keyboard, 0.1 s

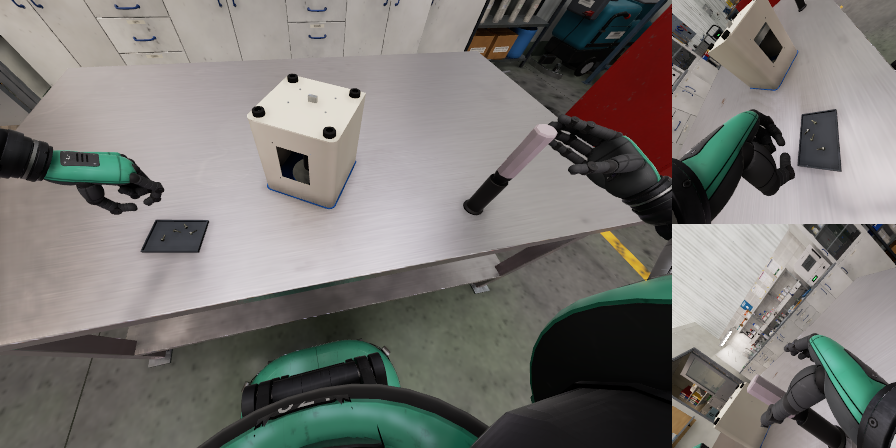R 428 242 333, -97 -4 22, 22 -11 97, 96, tips 15 -13 123, 21 104 125, 4 107 125, -13 106 121, -28 104 102. L -364 377 265, 0 100 0, -85 0 -53, 4, tips 17 -33 106, 18 -61 108, 7 -43 74, -10 -40 66, -21 -39 59. Base. Camera 441, 4 85 53, 100 -5 0

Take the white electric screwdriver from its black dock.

R> a5 w1
